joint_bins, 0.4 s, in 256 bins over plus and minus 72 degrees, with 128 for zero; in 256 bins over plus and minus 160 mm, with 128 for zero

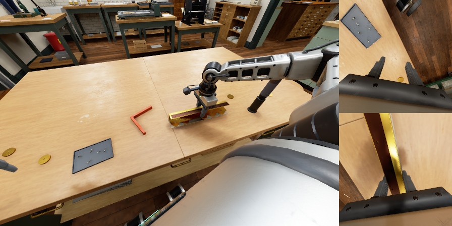R joints 100 81 -119 115 -97 72 -41, 350 -375 56, 0 0 -100, 97 -25 1, 36. L joints 94 68 -92 116 -88 91 -97, 385 290 156, -1 0 -100, -57 82 0, 56. Torso joints 359. Base. Head -32 48. Camera 107 -42 470, 57 -35 -74, -53 -85 0

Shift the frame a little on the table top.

124 127 126 126 126 123 127 58 128 128 128 128 128 128 128 129 128 128 128 128 128 128
